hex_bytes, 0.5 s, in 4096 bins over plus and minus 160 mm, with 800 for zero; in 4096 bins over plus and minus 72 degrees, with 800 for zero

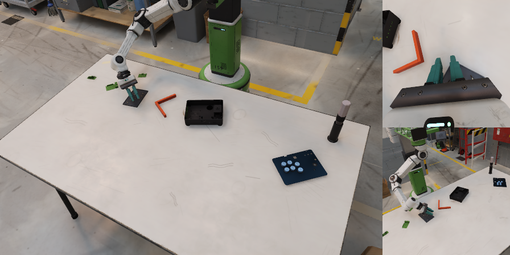R -417 1079 1275, 35 72 -60, -93 19 -31, 22. Base. Camera 1897, -7 73 68, 100 9 0

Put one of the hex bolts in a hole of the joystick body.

66DA756F981289767FC4D800800800
